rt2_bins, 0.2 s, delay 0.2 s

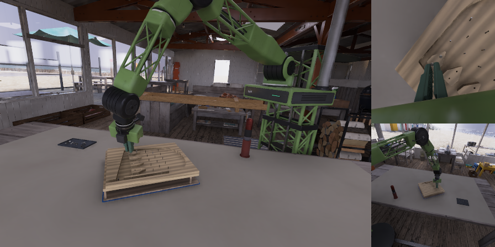R 913 151 59, -11 -41 -90, -84 52 -13, 6. Base. Camera 946 877 379, -34 -90 -26, -94 33 5

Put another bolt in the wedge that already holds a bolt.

0 128 128 127 128 128 128 255 128 128 128
